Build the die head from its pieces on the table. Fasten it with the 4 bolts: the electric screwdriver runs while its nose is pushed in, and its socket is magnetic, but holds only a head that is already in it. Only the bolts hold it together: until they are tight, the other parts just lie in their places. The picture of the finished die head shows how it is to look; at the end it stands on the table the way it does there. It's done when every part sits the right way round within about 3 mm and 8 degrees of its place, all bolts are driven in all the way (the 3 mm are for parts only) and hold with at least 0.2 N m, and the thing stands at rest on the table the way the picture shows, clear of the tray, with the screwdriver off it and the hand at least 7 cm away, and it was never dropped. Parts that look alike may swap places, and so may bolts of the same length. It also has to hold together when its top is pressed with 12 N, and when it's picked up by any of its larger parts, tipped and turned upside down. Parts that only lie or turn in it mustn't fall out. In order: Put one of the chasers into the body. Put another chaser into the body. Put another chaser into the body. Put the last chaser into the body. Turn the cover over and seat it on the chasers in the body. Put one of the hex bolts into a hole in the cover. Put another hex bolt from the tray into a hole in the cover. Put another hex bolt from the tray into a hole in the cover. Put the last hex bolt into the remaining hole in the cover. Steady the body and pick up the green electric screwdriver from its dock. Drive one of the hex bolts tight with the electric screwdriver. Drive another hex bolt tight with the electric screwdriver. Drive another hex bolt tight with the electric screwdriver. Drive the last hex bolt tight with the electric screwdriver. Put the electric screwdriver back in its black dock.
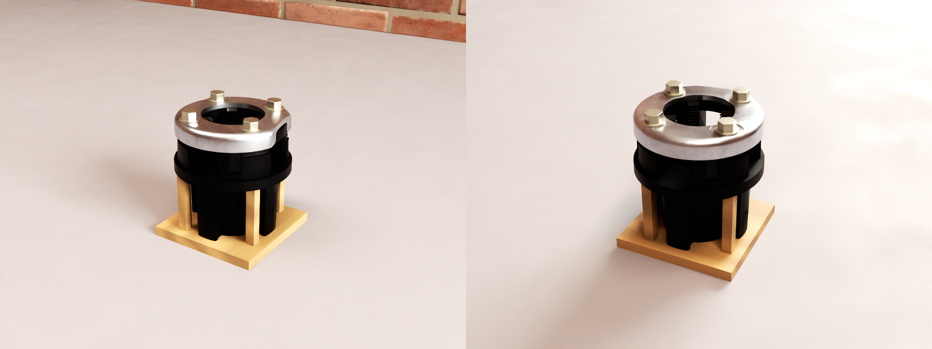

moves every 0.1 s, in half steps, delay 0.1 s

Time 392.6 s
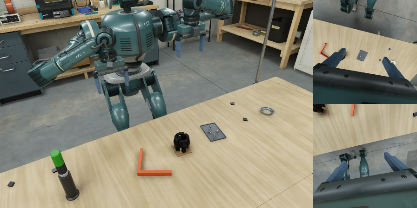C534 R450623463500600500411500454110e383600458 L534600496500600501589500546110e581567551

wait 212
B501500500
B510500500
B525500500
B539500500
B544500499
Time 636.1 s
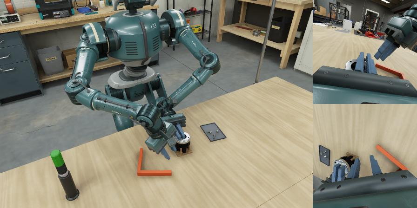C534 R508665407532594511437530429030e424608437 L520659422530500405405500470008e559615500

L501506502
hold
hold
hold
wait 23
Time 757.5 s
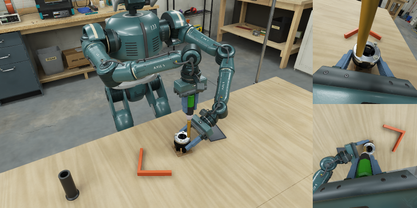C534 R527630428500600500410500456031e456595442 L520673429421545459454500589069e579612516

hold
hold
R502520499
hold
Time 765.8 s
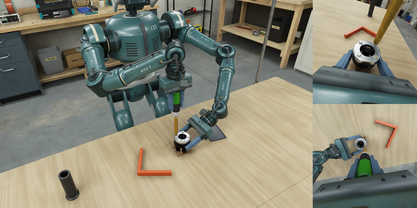C534 R514628431501600500410501456031e445603439 L520673429420545459454500589069e580613516

R500514497
R499514498
R500516500
R500516500
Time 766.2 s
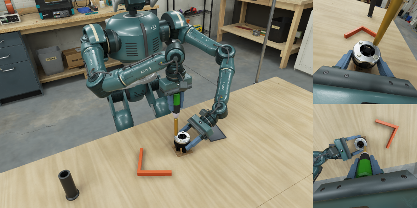C534 R514629431501600500410501456031e445604439 L520673429421545459454500589069e580613516

R500518500
hold
R499520498
hold
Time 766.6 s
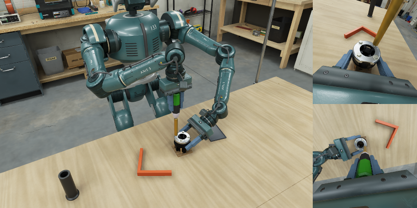C534 R514629431501600500410500456031e445604439 L520673429421545459454500589069e580613516

hold
R502520499
hold
hold
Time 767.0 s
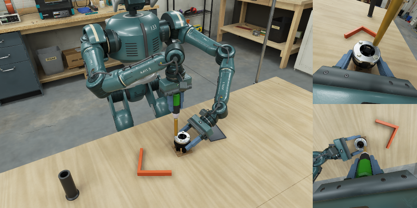C534 R514629431501600500410501456031e445604439 L520673429421545459454500589069e580613516

R499520498
hold
hold
hold
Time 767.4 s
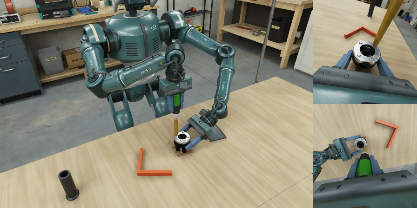C534 R514630431501600500410501456031e445604439 L520673429421545459454500589069e580613516

R500520500
hold
R499520498
R500520497
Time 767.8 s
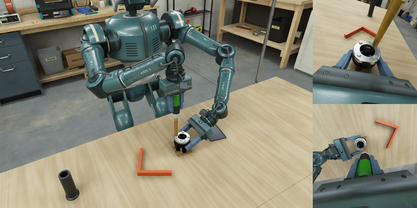C534 R514630431501600500410501456030e445604439 L520673429421545459454500589069e580613516

hold
R500520500
R500520500
hold
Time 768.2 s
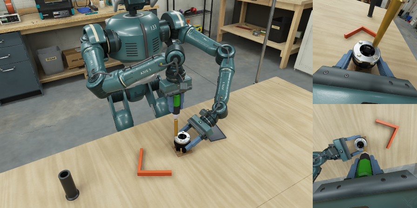C534 R514630431501600500410500456030e445604439 L520673429421545459454500589069e580613516

R499520498
hold
R499522498
hold
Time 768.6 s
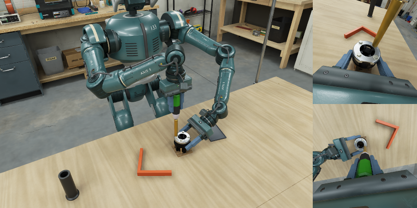C534 R514630431501600500411500455030e445604439 L520673429421545459454500589069e580613516

hold
hold
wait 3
Re509532511
R499520498
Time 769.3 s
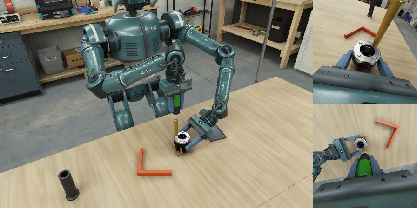C534 R514630431501600500410501455030e445604439 L520673429421545459454500589069e580613516

R500514497
R500506497e494490495
R500494497e493474491
R499482498e493464491
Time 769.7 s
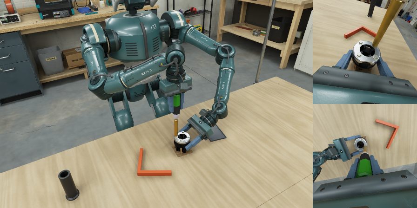C534 R514630431500600500410500455030e446606440 L520673429421545459454500589069e579612516

R500476500e494460492
R500468500e497458492
R500476500
R500486497e498480497
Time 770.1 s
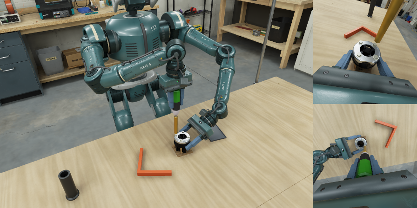C534 R514625431500600500410500456030e444599438 L520673429421545459454500589069e580613516

hold
hold
hold
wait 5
L500506500502500499522
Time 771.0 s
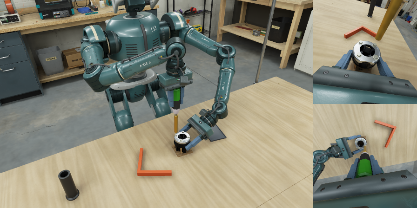C534 R514624431500600500410500456030e444596438 L520673429421545459454500589069e580613516

hold
hold
hold
hold
